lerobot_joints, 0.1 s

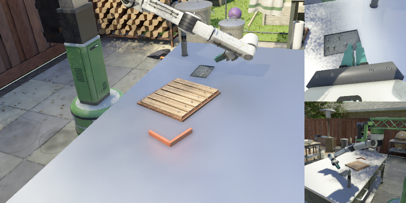R joints 17 74 -119 42 -46 106 -156, 761 118 832, -81 18 -55, 13 98 13, 11. Torso joints 408. Base. Camera 1254 -1514 1559, -44 75 -50, 89 45 -10
{"j1.pos": 16.7, "j2.pos": 74.2, "j3.pos": -119.5, "j4.pos": 41.6, "j5.pos": -45.8, "j6.pos": 106.1, "j7.pos": -155.6, "grip.pos": 12, "t1.pos": 408.5, "forward.pos": 0.0, "left.pos": 0.0, "turn_left.pos": 0.0}

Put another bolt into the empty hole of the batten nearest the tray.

{"j1.pos": 7.8, "j2.pos": 70.2, "j3.pos": -122.3, "j4.pos": 26.5, "j5.pos": -41.7, "j6.pos": 114.8, "j7.pos": -161.0, "grip.pos": 12, "t1.pos": 407.1, "forward.pos": 0.0, "left.pos": 0.0, "turn_left.pos": 0.0}
